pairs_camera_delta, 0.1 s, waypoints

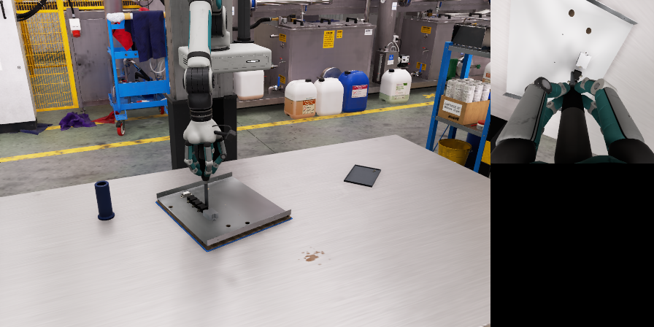R -114 17 1220, 3 93 38, -100 4 -2, 21, tips 0 -20 146, 19 -7 146, 11 15 146, -10 14 145, -17 -5 146. Base. Camera 650, 0 -91 -40

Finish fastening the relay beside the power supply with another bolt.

position x=+0 y=+3 z=+2 rotation rx=+0.3 ry=-0.1 rz=+0.1 grip=-1 thumb thumb_x=+2 thumb_y=+30 thumb_z=-21 index index_x=-43 index_y=+18 index_z=-45 middle middle_x=-21 middle_y=-37 middle_z=-36 ring ring_x=+24 ring_y=-30 ring_z=-32 little little_x=+37 little_y=+11 little_z=-33 | base forward=+0 left=-1 turn_left=+0.0
